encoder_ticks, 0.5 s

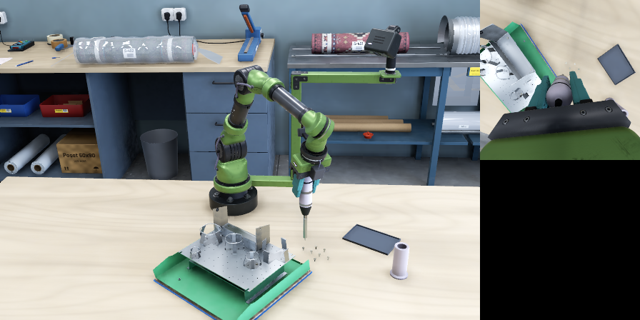R joints -32 24 8 80 -38 115 -30, 303 245 230, -28 -16 -95, -52 86 0, 38. Camera 1553 246 907, -90 -13 -42, -12 99 -4
1682,2325,2135,2962,1611,3360,1709,38

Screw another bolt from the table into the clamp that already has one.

1768,2355,2089,2797,1483,3576,1533,28
